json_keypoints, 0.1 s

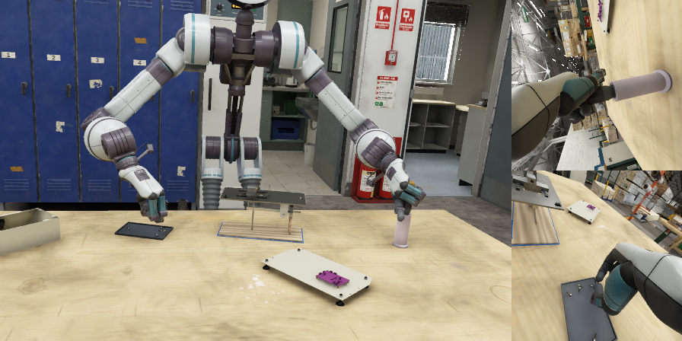R 669 -336 46, -6 11 -99, 85 52 0, 0, tips 24 46 133, 27 71 135, 9 55 93. L 807 462 142, 54 71 -44, -81 59 -5, 0, tips 85 -118 98, 31 -40 85, 7 -42 73. Base. Camera 1966 -312 532, -95 20 -24, 19 98 6
{"right": {"points": [676.1, -349.6, 165.5, 660.0, -341.6, 46.4, 677.1, -331.2, 46.5], "thumb": [24.2, 45.6, 133.0], "index": [27.0, 71.0, 135.2], "middle": [8.8, 54.6, 92.6]}, "left": {"points": [741.9, 376.7, 194.8, 799.1, 468.2, 141.3, 815.3, 456.4, 142.3], "thumb": [84.8, -117.8, 97.6], "index": [31.4, -40.3, 84.6], "middle": [7.2, -41.6, 72.9]}, "base": [0.0, 0.0, 0.000]}

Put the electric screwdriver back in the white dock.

{"right": {"points": [676.2, -349.3, 165.6, 660.0, -341.4, 46.5, 677.1, -331.0, 46.6], "thumb": [23.8, 45.6, 133.2], "index": [26.9, 70.3, 135.0], "middle": [8.8, 54.6, 92.0]}, "left": {"points": [742.0, 376.8, 191.0, 799.1, 468.1, 137.3, 815.3, 456.4, 138.2], "thumb": [83.3, -118.1, 98.5], "index": [31.9, -41.5, 79.1], "middle": [7.6, -46.5, 68.8]}, "base": [0.1, 0.0, 0.000]}
